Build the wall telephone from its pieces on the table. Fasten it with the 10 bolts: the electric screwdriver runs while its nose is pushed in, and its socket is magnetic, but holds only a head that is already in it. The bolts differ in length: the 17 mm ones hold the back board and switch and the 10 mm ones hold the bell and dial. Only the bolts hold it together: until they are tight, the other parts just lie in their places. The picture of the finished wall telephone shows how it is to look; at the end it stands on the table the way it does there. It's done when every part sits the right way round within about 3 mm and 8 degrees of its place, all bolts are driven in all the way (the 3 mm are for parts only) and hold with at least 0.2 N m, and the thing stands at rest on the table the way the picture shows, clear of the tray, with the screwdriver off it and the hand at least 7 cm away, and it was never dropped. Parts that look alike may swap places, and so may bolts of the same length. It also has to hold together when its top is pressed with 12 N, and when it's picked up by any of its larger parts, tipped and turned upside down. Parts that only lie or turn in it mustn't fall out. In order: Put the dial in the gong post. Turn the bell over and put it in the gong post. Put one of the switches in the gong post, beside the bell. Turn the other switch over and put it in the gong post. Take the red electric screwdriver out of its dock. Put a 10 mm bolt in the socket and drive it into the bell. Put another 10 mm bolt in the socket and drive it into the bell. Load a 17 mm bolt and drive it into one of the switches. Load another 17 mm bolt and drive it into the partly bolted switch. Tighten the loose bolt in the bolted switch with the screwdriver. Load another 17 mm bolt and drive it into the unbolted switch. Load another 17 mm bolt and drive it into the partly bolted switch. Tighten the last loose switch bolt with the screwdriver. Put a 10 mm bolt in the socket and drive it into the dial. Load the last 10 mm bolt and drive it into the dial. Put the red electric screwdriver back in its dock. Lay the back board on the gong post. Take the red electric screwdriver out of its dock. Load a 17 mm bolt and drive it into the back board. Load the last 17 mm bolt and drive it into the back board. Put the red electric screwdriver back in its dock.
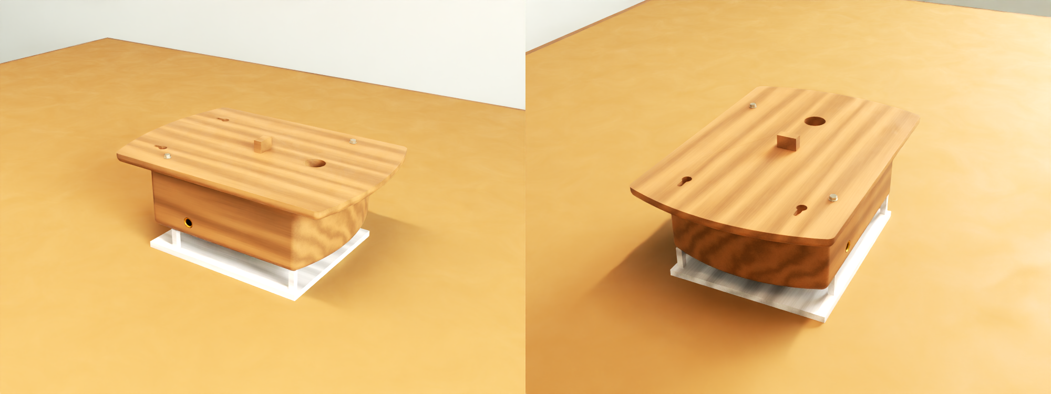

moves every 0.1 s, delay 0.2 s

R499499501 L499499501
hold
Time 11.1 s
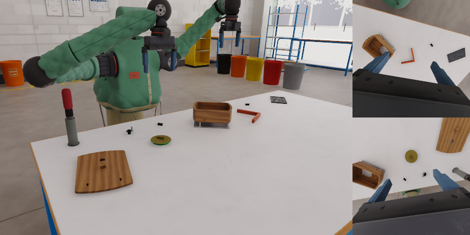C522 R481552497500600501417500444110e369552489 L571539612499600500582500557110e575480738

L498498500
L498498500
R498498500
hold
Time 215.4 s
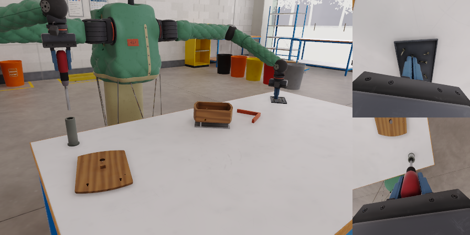C522 R390550490500600501412501452035e276517538 L669627668501600502585500447002e598523761

R500472501 L493477492499504494500
R508471503500498500500 L487477485498508489500
R517474506500496500500 L482479477498511484500
R529482510500494500500 L477484468498514479500
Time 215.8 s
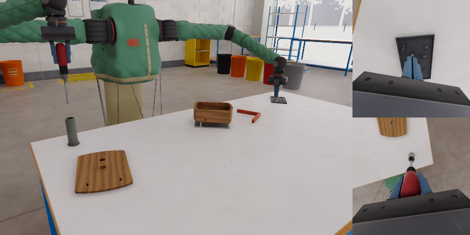C522 R391542490500600501412501452035e278517537 L667621666505600501583496444002e597523764

R539490513500493500500 L474488462497516477500
R544496514500492500500 L472489461497516477500
R547497516500491500500e537495466 L470488460497516477500
R547498516500491500500 L470488461497516478500e508500487
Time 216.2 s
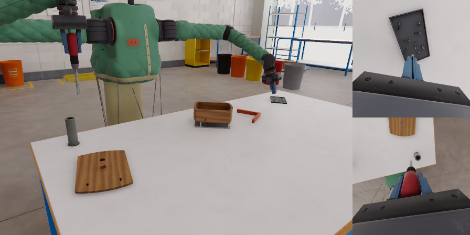C522 R403534494500600501417500445035e287515526 L658614652534594495565473429002e594523767

R546498516500492499500e541496468 L470488462497515479500
R547498516500492499500 L468487460497514480500
R548500517500492499500 L467489459498513481500
R547498516500493499500e549496472 L468489461498512482500
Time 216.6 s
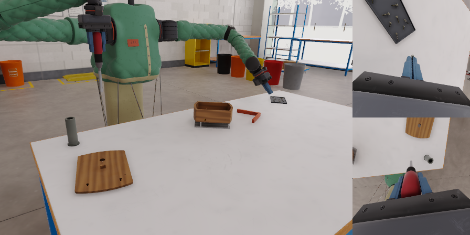C522 R424534501499600501425500434035e304512513 L646609634560577480534453419002e597523763

R546498516500493500500 L468489462498512483500e518498463
R546497516500493500500 L468488462498511484500
R546498517500493499500 L468487462498510485500
R547500517500494499500 L466489461498510486500e518502452
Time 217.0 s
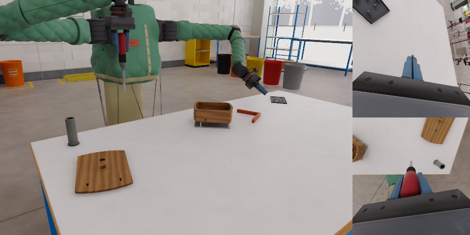C522 R446535508499600501433500426035e325511501 L631605616574558466503446416002e604523751

R547498517500494499500 L466487461498509487500
R548498517500494500500 L465487461498509487500e516501446
R547497517499494500500e557496488 L464489462499508488500
R548498516499495499500 L465488461499507489500
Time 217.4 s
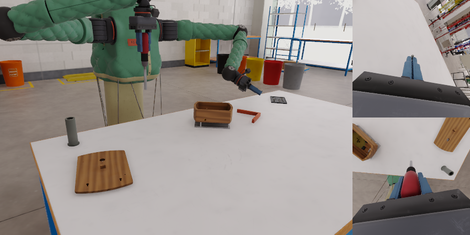C522 R467535515499600501440501420035e348510492 L618600598578541453480445419002e611523733

R546496516500495499500 L464488462499506491500
R545500516500495499500e554499495 L464491463499506492500
R546498516500496499500 L464489463499505493500e503507443
R546498516500496500500e554498500 L465489463499504494500
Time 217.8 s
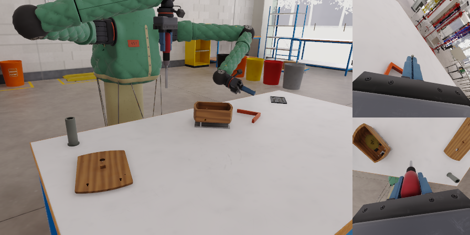C522 R489535522499600501447500415035e372508489 L603596581578527444462449423002e616523709

R547499517500496500500 L466492463499504495500
R548497516500496499500 L467488463499503495500
R546499516500497499500 L468490468500502496500e494503448
R546497516500497499500 L473487474500502498500
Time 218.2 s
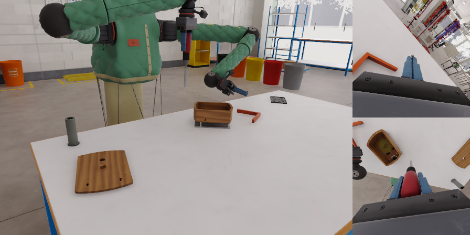C522 R510535530499600501453500412035e395506489 L588592563576519438452452426002e617525686

R546497516499497499500 L481487482500501499500
R548499517499497499500 L489489490
R548497516500497499500 L496490496
R547497515
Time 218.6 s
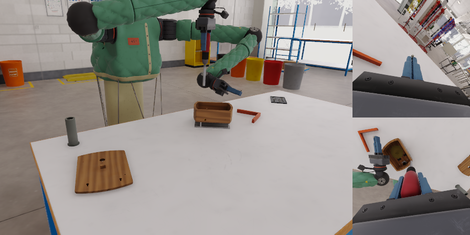C522 R532535537499600501457500410035e417504493 L577588552575517437449454427002e616526669

R547498515500499500500 L498497500
R545498514499499499500
R544499514500498499500 L497498500
R540500513
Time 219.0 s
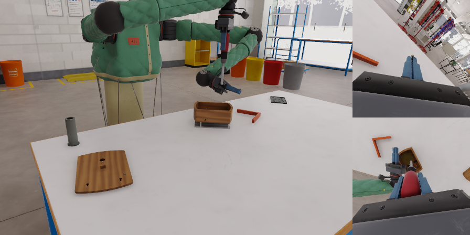C522 R553535544499600501460500408035e438503501 L576586550575516436449454427002e615525668

R533503511
R522505507
R512506504
R504505501
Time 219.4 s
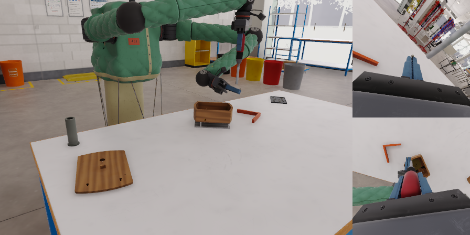C522 R572536550499600501462501408035e454502510 L576586550575516436449454427002e615525667

R499503500
hold
hold
hold
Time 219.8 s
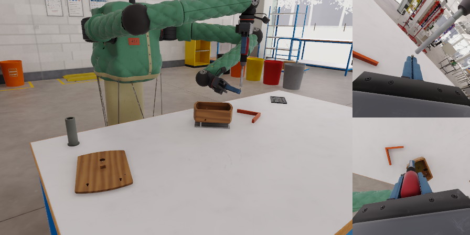C522 R575540551499600501462501408035e457504511 L576585550575516436449454427002e615525667

hold
hold
hold
hold
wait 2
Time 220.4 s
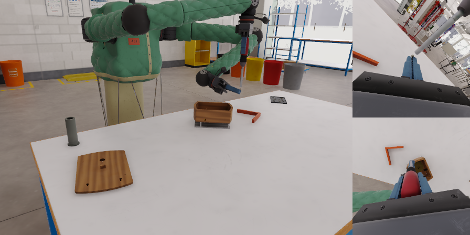C522 R575540551499600501462501408035e457504511 L576586550575516436449454427002e615525667

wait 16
L499497500500501500500
L499495500501501500500
L499494501501501501500
L499493501501501502500
L499494500
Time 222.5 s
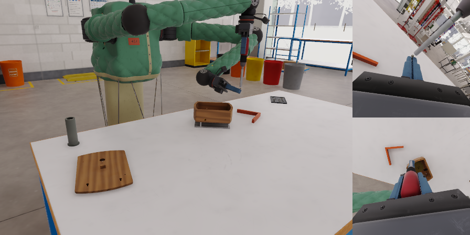C522 R575540551499600501462501408035e457504511 L576585550575517436448454428002e615524668

L498495500
L497495499
L497496498501500500500
L498496499503500497500
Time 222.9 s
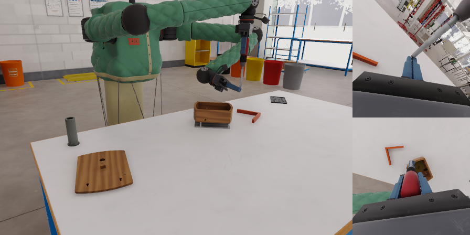C522 R575540551499600501462501408035e457504511 L576583550574519435449454428002e616523670

L498497501506500494500
L499497501511500491500
L499498502515500489500e497487486
Re504506502 L500498503516501488500
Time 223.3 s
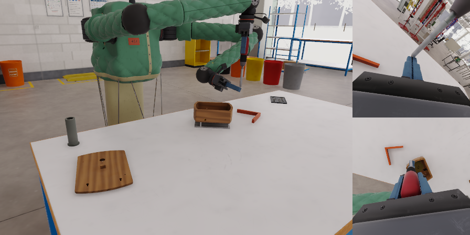C522 R575539551499600501462500408035e458504512 L576583550575520437447463424001e615522668

L500497503515501488500e497487486
R499501501500510499500 L500499503512500490500
R499498500500523499500 L500495501509499492500
R499502501500532499500 L499498502506500495500
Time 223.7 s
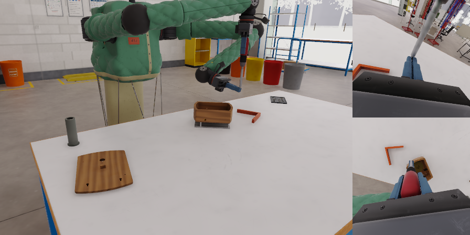C522 R575539551499600501460501408035e457504511 L576583551578522441442490419002e615516663

R499499500500537500500 L498496501502500498500
R499499501500539500500
R499499501499540499500
R499499500499541499500
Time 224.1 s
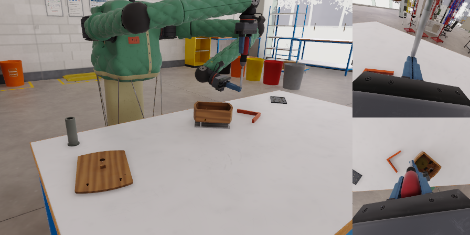C522 R575539552499600501421500438035e458502512 L577583551579522443442500419001e614513660

R499499500500540499500
R499499500500537499500
R499499501499532500500
hold
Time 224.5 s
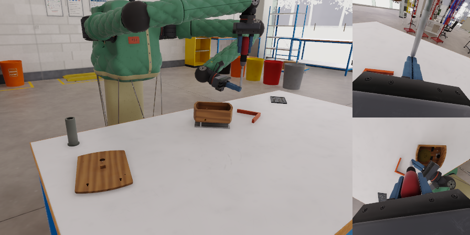C522 R576539552500600501400500494035e457501512 L577583551579522443442500419002e614513660

R498499501500499499500
R498499500500495499500
hold
R499499500500499500500
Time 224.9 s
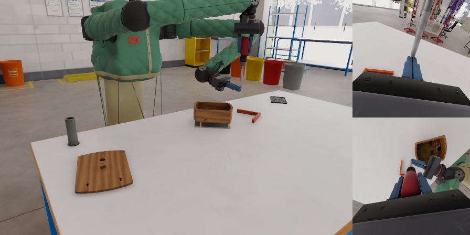C522 R576539553501600501401500511035e457501512 L577583551579522443442500419002e614513660

hold
hold
hold
R498499501499496499500
R498499500500485499500
